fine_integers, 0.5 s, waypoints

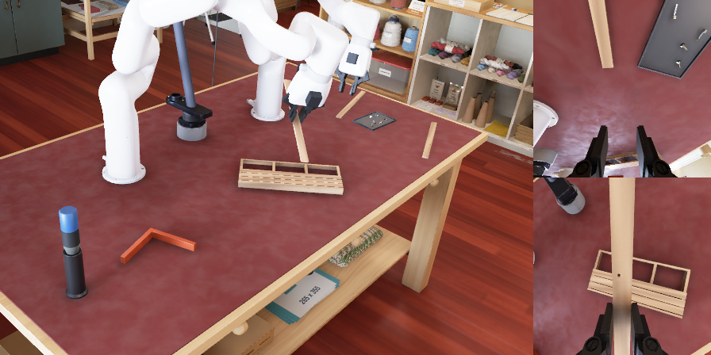R 445 -16 243, -39 11 -92, 57 80 -15, 20. L 287 495 140, 7 -38 -92, 98 19 0, 34. Camera 1329 -1255 915, -53 68 -51, 76 65 8
44547,-1583,24266,-8717,-25840,350,1995,28679,49548,13957,17922,21729,-3651,3403

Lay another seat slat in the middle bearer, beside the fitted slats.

42949,250,18202,-1826,-30005,2843,1534,23307,60960,8118,19099,24527,-443,3404
